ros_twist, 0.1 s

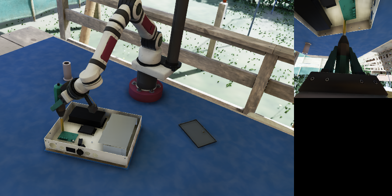R 461 -101 144, 2 -67 -74, 100 2 1, 34. Camera 969 546 768, -71 -39 -58, -54 84 9

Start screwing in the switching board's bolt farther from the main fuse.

twist: {linear: {x: 0.000, y: 0.000, z: 0.000}, angular: {x: 0.00, y: 0.00, z: 0.00}}
gripper: {position: 0.000}
